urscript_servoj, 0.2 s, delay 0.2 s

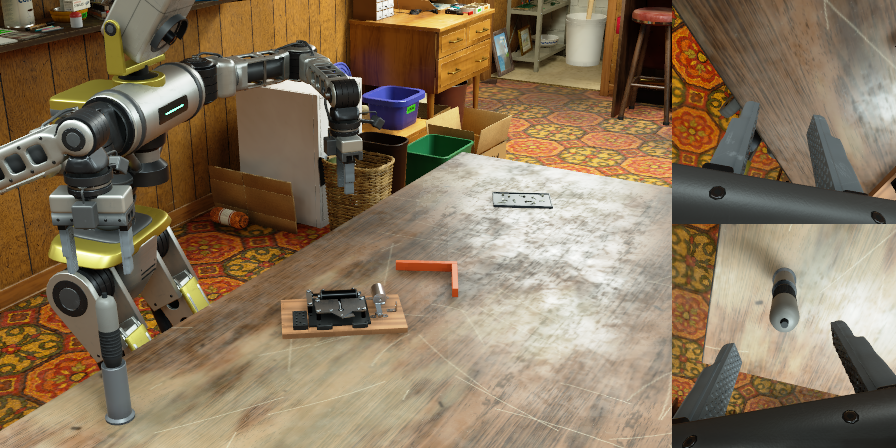R joints 102 109 -77 117 -82 113 -96, 235 -485 274, 0 0 -100, 97 26 0, 75. L joints 88 65 -91 119 -92 88 89, 380 263 154, 0 0 -100, 58 -82 0, 41. Torso joints 386. Base. Camera 986 -1554 853, -30 87 -38, 95 32 -2
servoj([1.7781, 1.9041, -1.3479, 2.0495, -1.4289, 1.9725, -1.6690]) # right
rq_move(82) # right
servoj([1.5399, 1.1343, -1.5952, 2.0732, -1.6075, 1.5323, 1.5557]) # left
rq_move(161) # left
set_torso([0.386])
set_base([0.000, 0.000, 0.0000])

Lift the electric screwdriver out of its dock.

servoj([1.7521, 1.9208, -1.3670, 2.0633, -1.4417, 1.9291, -1.6757]) # right
servoj([1.5363, 1.1346, -1.5974, 2.0732, -1.6116, 1.5283, 1.5558]) # left
set_torso([0.388])
set_base([0.000, 0.000, -0.0003])
